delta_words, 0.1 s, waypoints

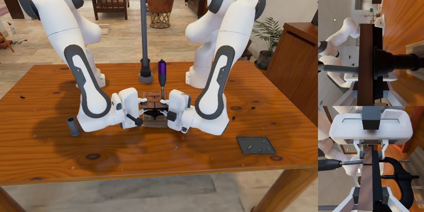R -61 537 670, 89 0 46, 0 100 0, 34. L 24 537 661, -88 0 47, 0 100 0, 34. Camera 669, 1 63 78, 100 -1 0

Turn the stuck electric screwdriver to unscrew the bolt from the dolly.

R left 1 tipnear 1 close 34 L down 1 tipaway 0 open 18
